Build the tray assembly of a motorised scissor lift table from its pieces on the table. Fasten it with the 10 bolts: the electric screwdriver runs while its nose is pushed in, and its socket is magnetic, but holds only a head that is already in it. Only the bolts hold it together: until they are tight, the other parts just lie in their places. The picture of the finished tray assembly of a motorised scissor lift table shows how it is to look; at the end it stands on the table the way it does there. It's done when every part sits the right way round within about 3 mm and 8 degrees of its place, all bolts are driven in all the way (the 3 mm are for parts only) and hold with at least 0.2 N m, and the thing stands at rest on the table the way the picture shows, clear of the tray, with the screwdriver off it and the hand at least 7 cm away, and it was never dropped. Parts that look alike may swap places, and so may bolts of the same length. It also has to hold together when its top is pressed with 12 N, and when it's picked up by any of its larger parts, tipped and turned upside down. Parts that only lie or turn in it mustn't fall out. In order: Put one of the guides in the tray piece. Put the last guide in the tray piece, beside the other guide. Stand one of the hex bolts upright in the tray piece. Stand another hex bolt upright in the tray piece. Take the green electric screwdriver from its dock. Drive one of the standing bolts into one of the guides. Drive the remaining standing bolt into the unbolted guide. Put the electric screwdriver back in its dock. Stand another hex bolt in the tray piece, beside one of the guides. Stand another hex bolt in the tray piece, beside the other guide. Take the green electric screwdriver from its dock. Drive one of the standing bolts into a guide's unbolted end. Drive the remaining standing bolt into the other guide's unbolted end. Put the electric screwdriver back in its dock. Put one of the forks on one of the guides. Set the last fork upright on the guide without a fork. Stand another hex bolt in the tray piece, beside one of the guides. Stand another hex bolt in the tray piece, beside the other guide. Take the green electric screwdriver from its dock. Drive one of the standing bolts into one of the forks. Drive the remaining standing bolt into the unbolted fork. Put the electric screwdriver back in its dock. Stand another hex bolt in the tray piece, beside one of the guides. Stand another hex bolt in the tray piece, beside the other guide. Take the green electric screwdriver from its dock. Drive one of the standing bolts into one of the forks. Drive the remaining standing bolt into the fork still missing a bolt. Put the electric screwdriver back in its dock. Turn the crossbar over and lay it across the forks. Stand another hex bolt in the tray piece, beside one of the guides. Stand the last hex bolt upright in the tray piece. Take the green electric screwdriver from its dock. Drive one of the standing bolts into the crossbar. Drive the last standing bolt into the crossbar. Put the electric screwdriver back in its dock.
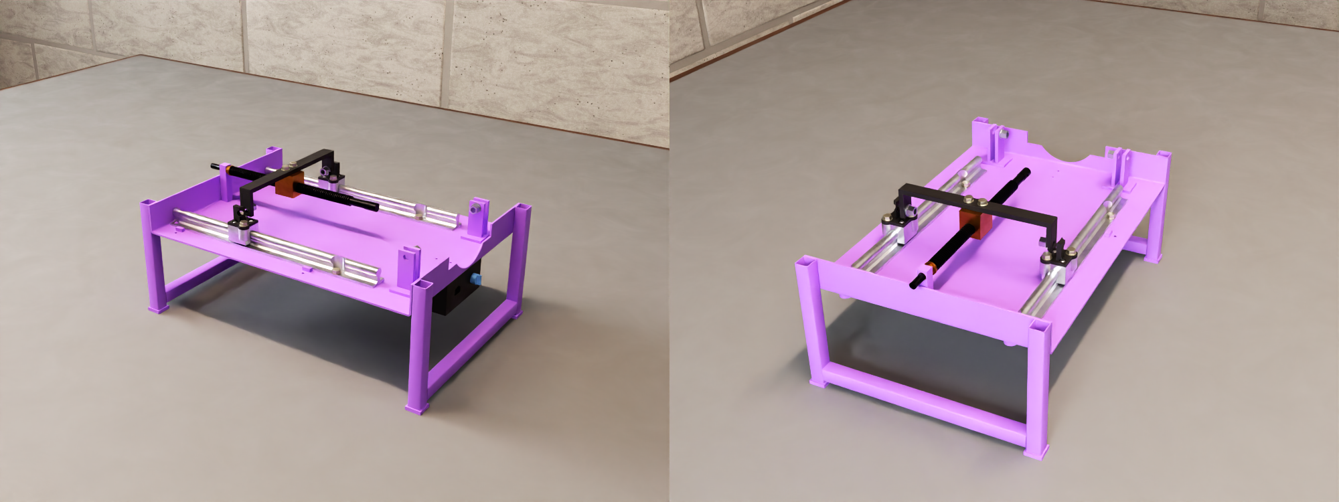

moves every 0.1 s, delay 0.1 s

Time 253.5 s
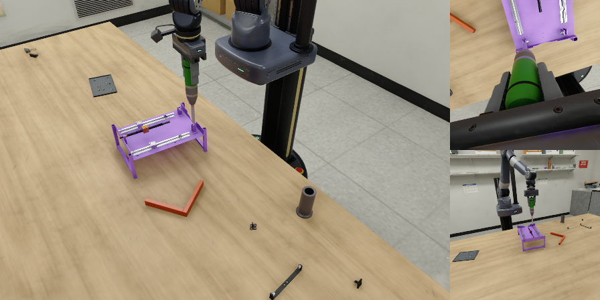C543 R478642482500600501446500584037e511533542

R500488501
hold
hold
hold
hold
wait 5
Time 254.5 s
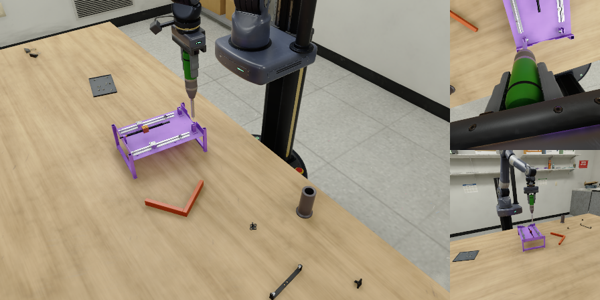C543 R478638482500600501446500584037e511532543

hold
hold
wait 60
R499499501
R497500499
R494503496
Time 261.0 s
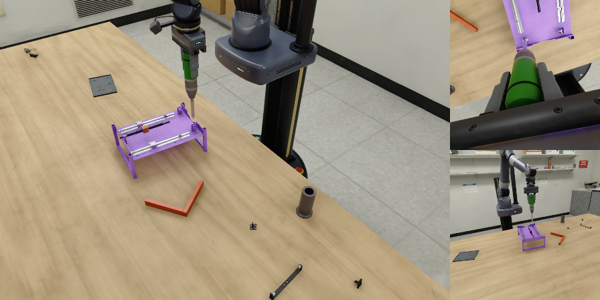C543 R478639482500600501446500584037e511532543

R489508491
R485512487
R482514484
R483513485499500500500
R489511490
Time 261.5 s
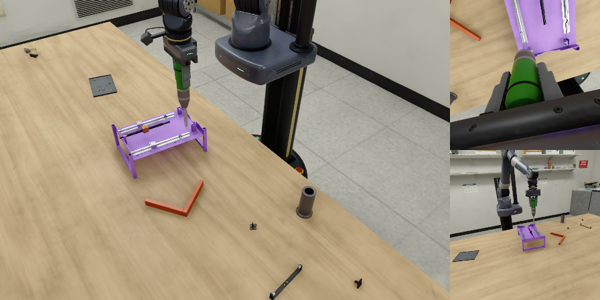C543 R471645475501600501446500584037e504538533

R495508496
R498504500
R499501501
hold
hold
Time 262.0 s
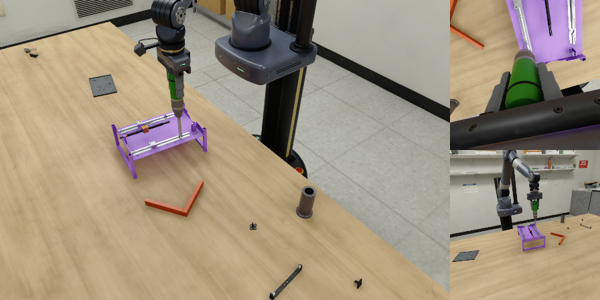C543 R468649472500600500446500584037e503540531

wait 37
R500498502
R500499502
R500500502
R500501502
R500501502
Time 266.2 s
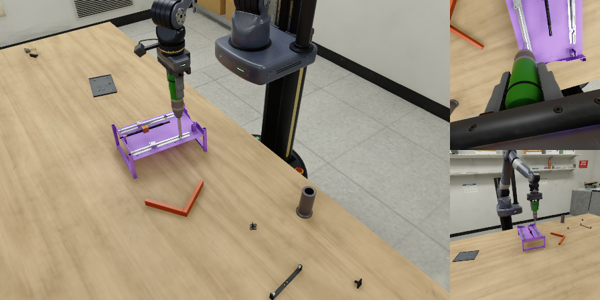C543 R468650473500600500446500584037e502540531

R500501502
R500501501
R500502501
R500501501
R500501501
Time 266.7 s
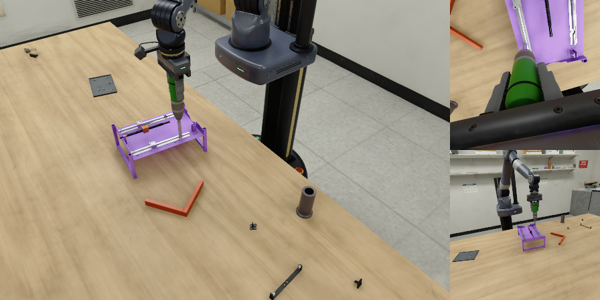C543 R468652473500600500446500584037e502541530

R500501501
R500498501
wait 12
R500499501
R500500501
R500502502
R500503502
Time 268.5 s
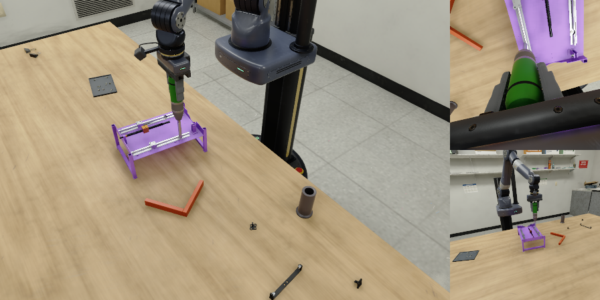C543 R468652473501600500446500584037e502541530

R500503501
R500503501
hold
hold
hold
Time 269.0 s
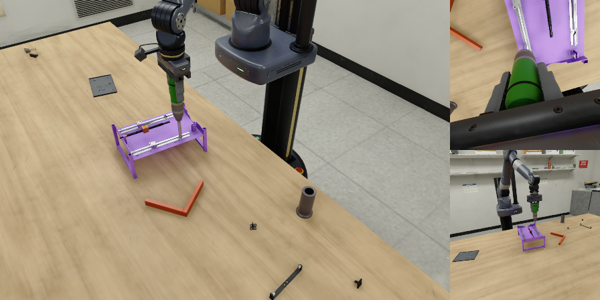C543 R468653473500600500446500584037e501541530

R500503501
hold
hold
hold
hold
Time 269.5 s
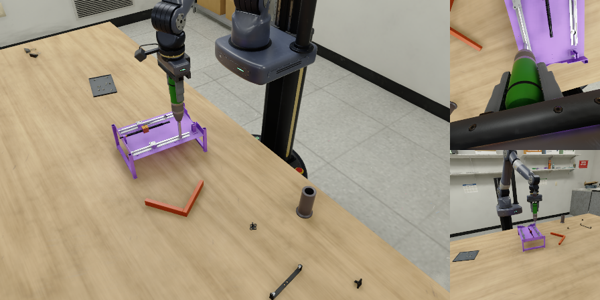C543 R468653473501600500446500584037e501541529

hold
hold
hold
R500503501
hold
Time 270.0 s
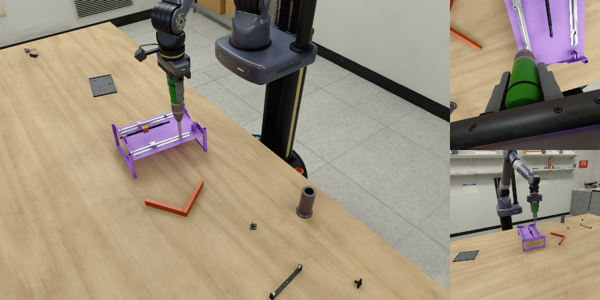C543 R468653473501600500446500584037e501541529

hold
hold
hold
hold
R501503501
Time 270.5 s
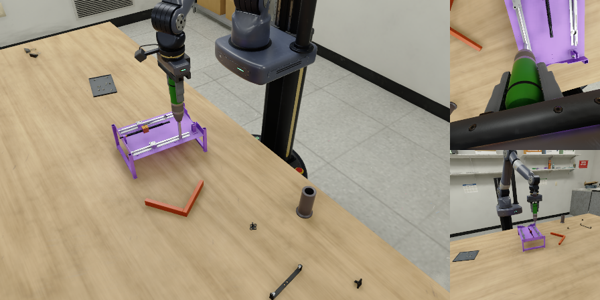C543 R468653473501600500446500584037e501541529

hold
hold
hold
hold
hold
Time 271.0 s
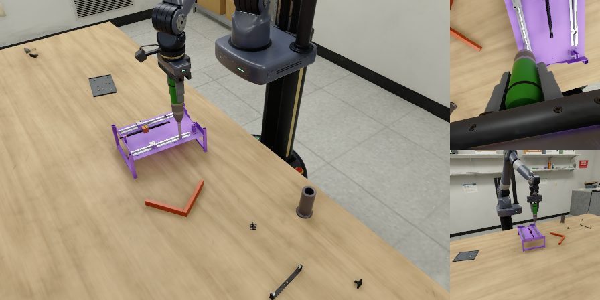C543 R468654473500600500446500584037e501542529

hold
hold
hold
R500503502
hold
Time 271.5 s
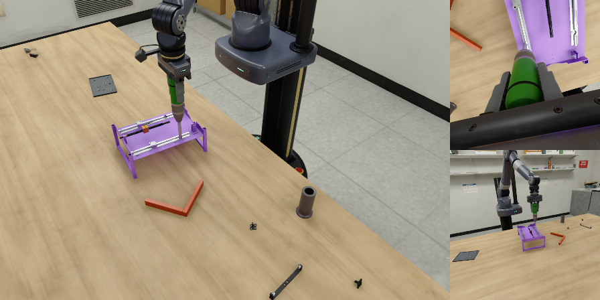C543 R468654473500600500446500584037e501542529

hold
hold
hold
hold
hold
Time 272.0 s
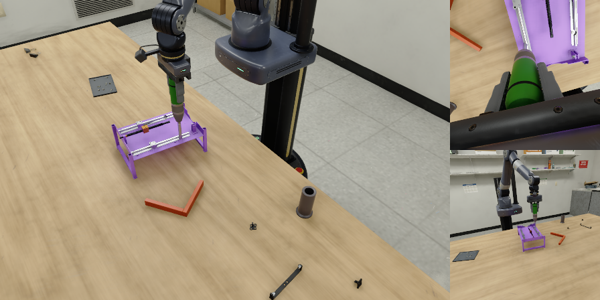C543 R468654473500600500445500584037e501541529

hold
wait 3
R500503502
hold
hold
R501503501
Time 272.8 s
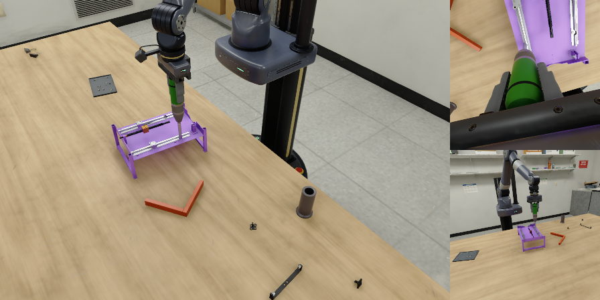C543 R468654473500600500446500584037e501542529

hold
hold
hold
hold
R500502502500499500500
R500499502500497500500
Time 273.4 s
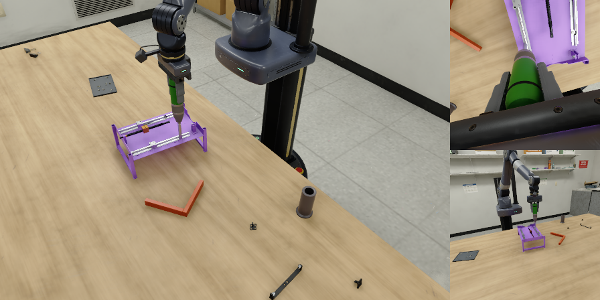C543 R468654473500600500446500584037e501542529

R500495502500495500500
R500494501500496500500
R500494501
hold
hold
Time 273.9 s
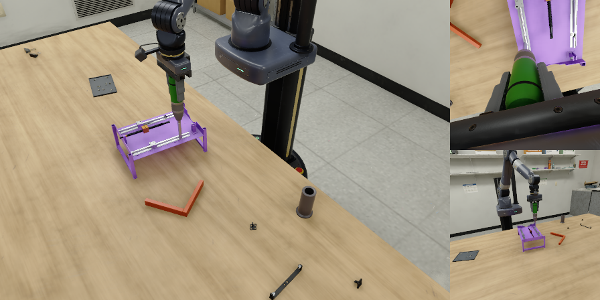C543 R468652473500600500442500581037e502541530

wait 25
R500496502
R500493502
R501489501
R501485501
R507486497
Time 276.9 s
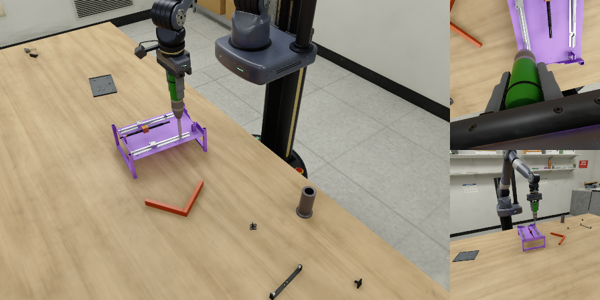C543 R468649473500600500442500581037e503539532

R515490492
R526495485
R534497479
R540498475
R543497474
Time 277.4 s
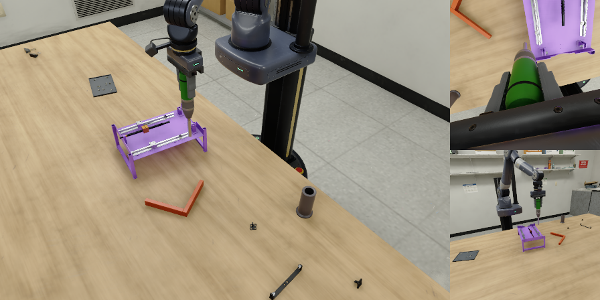C543 R481646464500600500442500581037e509540528

R545498475
R544499475
R544499475
R545498474
R545497473
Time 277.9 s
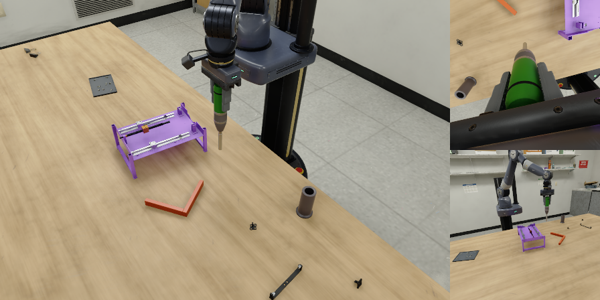C543 R505647449500600501442499581037e519544519

R546497473
R545497473
R545498473
R544498473
R544498473
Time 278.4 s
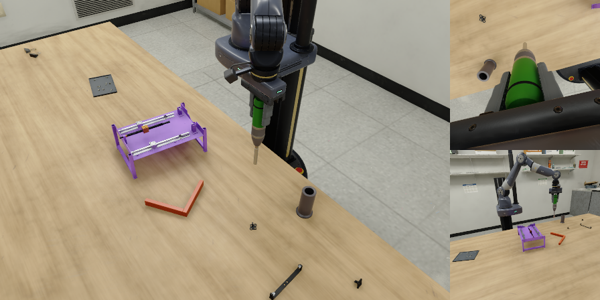C543 R530646433500600501442499581037e530553509

R545498473
R546499474
R543499475
R539498476
R528497482
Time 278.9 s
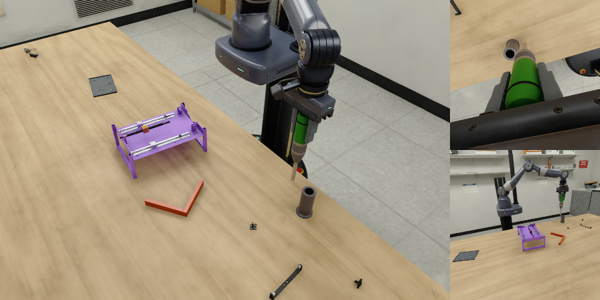C543 R554647418500600501442499581037e542569498

R516497490
R506497497
R502498500
hold
hold
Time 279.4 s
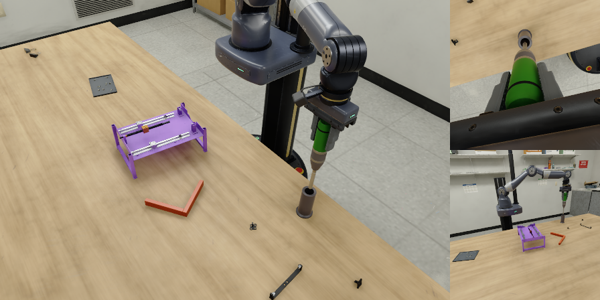C543 R561646413500600500442500581037e544573496

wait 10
R499500501
R499505501
R500511502
R500517502
R499522502
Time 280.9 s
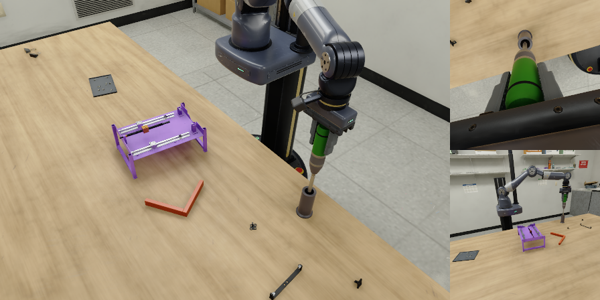C543 R561652413500600500442500581037e544575495

R499526501
R500526501
R500524501
R499519502
R499513502
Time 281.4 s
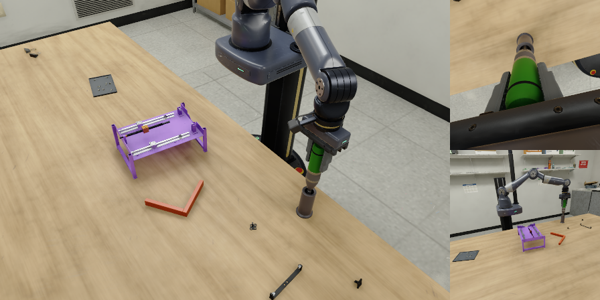C543 R560666413500600500442500581037e545580492

R500509501
R501506501
R500504502
R500501502
R500501501500500500521
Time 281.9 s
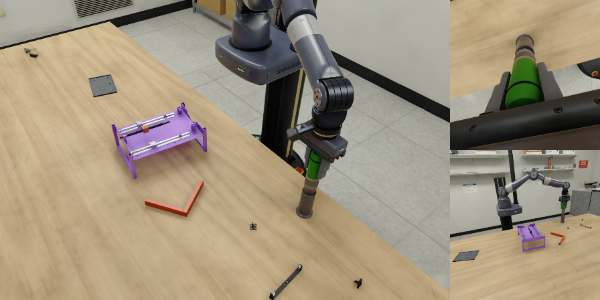C543 R560671414500600500442500581037e545582492

hold
hold
hold
hold
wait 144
R500497502
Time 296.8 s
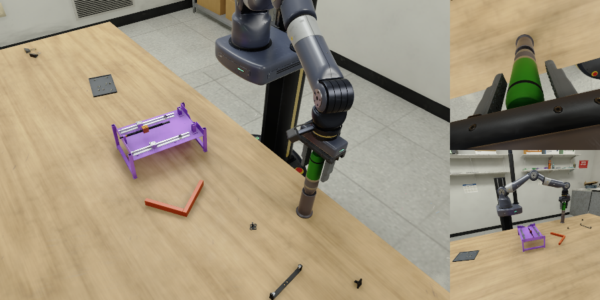C543 R561671414500600500442500581058e545582492

R500492502
R500483502
R500470501
R500461502
R498460503
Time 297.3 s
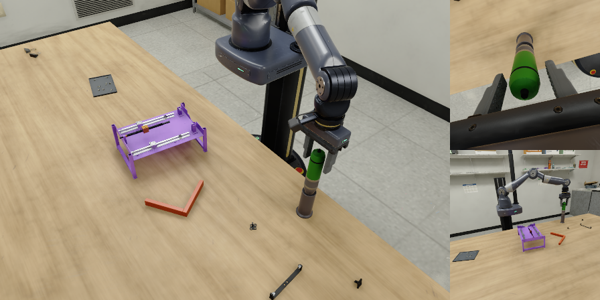C543 R561659414500600500442500581058e545577494

R495465506500501500460
R488478512500503500500
R480489518500505500500
R471494524500507500500
R465496529500508500500
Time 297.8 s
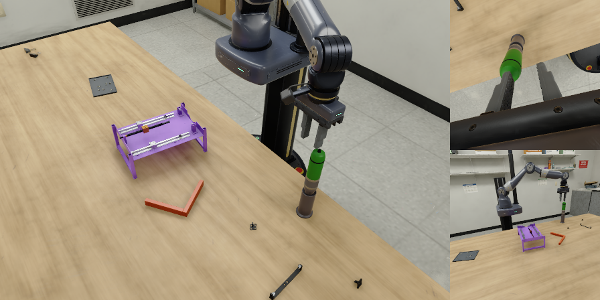C543 R552648421500600500448500585026e540563501

R461497533500509500500
R460498534500510500500
R460499534501510500500
R460501534501510500500
R460502534500510500500
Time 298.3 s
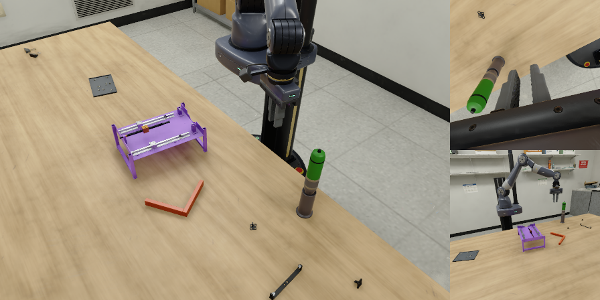C543 R531648439500600500464500593018e529548514

R460502534500510500500
R460503534500509500500
R460505534501509501500
R461508534501510501500
R462510534500510500500
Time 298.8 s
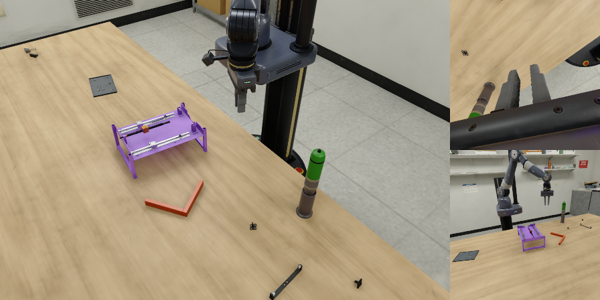C543 R509651458500600500482500598018e520541524

R460510535500509500500
R460510536500509500500
R461511535500509501500
R461512536500510501500
R462511535500510500500
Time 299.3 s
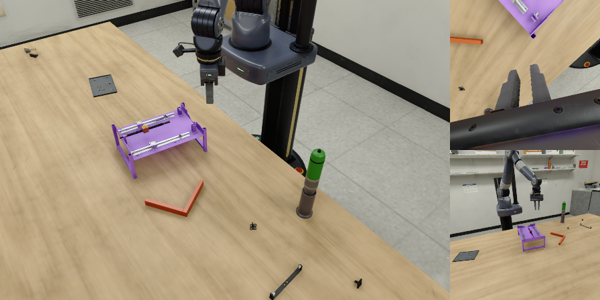C543 R488658477500600499500501600018e510538531

R462511533501509500500
R462511532501509501500
R462512532500509501500
R461512533500510500500
R461513534500510500500
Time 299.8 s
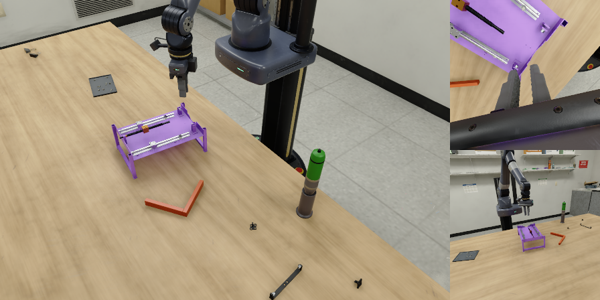C543 R467664495501600500518500598018e498539536

R461512534500509501500
R462511534500509501500
R462512534501509500500
R461513534501510500500
R460512534500510501500
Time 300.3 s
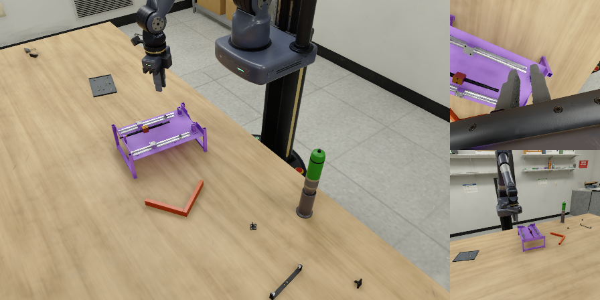C543 R446671514501600500536500593018e484543542

R461511533500509501500
R461513533500509501500
R461516532500509501500
R461518533501509500500
R463519533501509500500
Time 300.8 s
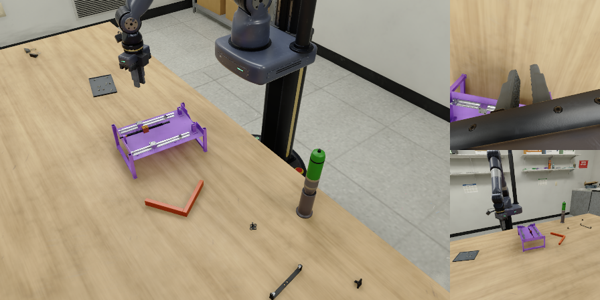C543 R424680532501600500552500586018e468551550

R464519532500509501500
R465520531500509501500
R465521531500509501500
R464522531500509501500
R464521530500509501500
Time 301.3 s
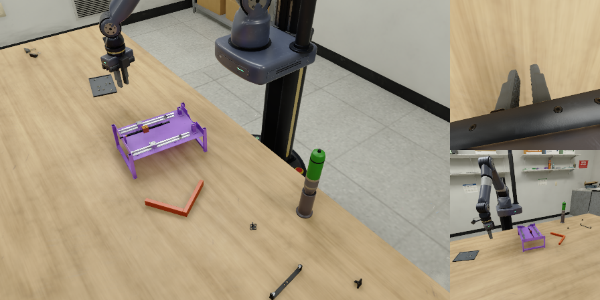C543 R405692550501600499566500575018e454565560

R464521529500509501500
R464522529501508500500
R465523528501508500500
R468522527500508501500
R475518523500507501500
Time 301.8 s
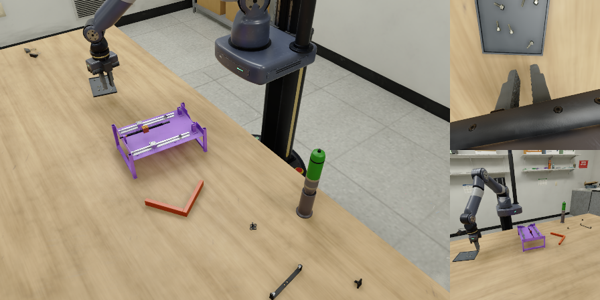C543 R385704565501600500577500564018e443584569

R484512516500504501500
R491506509500502501500
hold
hold
hold
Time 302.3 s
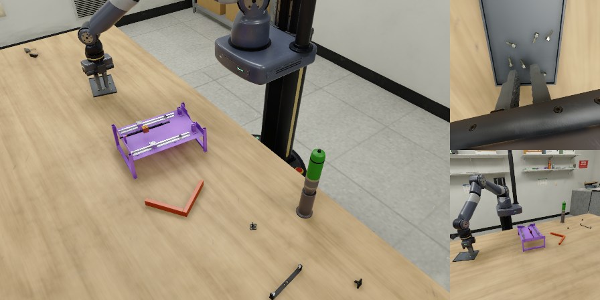C543 R380708570500600500580500560018e441590572

hold
hold
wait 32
R501500500500497500500
R501502501500494500493
R501504501500491500500
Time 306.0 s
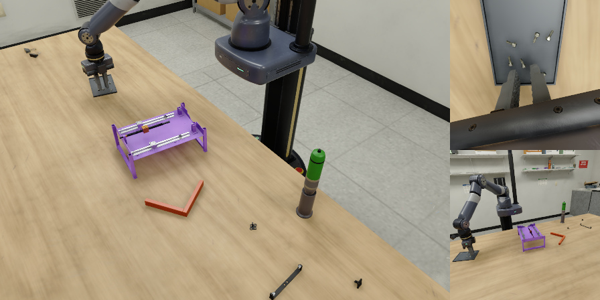C543 R380708570500600500577500564014e441590572

R501505501500491500500
R501505501500494500500
R501503501
R501501501
R500501501500500500489
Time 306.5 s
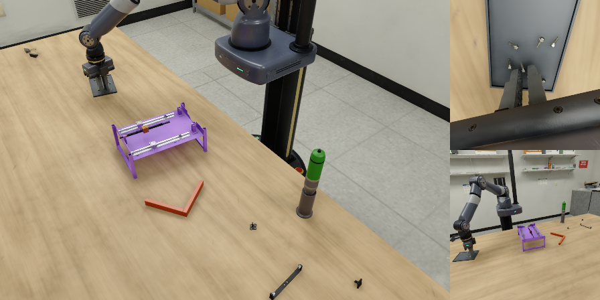C543 R380711571500600500571500571011e440592572

hold
hold
R501499500
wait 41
R501498500
R501496500
R501492500
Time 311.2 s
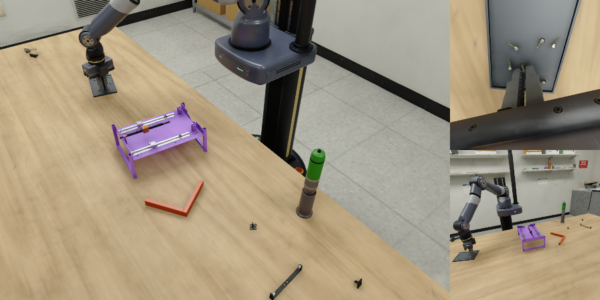C543 R380710571500600500571500571006e440592572

R502488499500499500500
R507486496500497499500
R514487490500495497500
R521487484499492495500
R528486479499489494500
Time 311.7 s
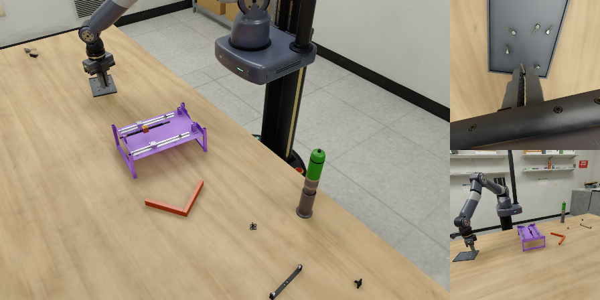C543 R386704566505600499565498576006e442585570

R534485475499487492500
R537484473499485491500
R539485473499485490500
R540487472499485490500
R540489472498484490500
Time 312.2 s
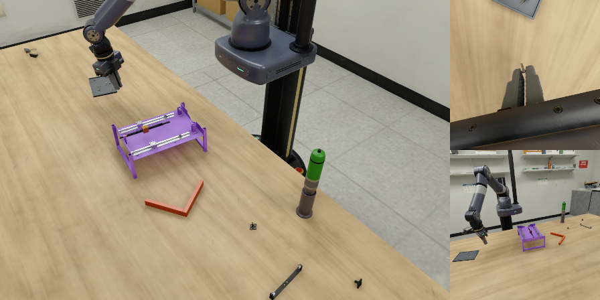C543 R405696551521598501541490591006e448575560

R539489473498485491500
R539489473499485491500
R539488472499484491500
R539488473499484490500
R538488474499485490500
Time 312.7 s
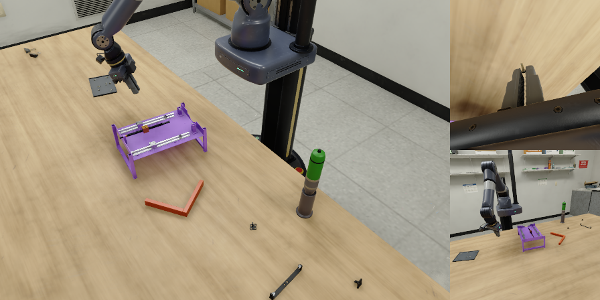C543 R426690536536593507510488599006e454569549

R538489473499485490500
R539489472499485490500
R538489473499485491500
R538491475498485491500
R538492477498485490500
